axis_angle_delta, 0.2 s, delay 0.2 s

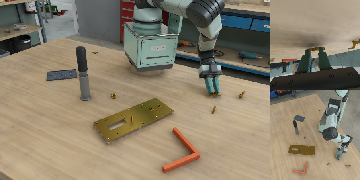R -208 338 27, 16 77 -62, -98 20 0, 23. Camera 400 960 506, -28 -80 -53, -95 31 4

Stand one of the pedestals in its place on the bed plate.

position: 3.7 1.7 4.3; rotation: -0.94 0.18 0.29 8.1; gripper: 0.0
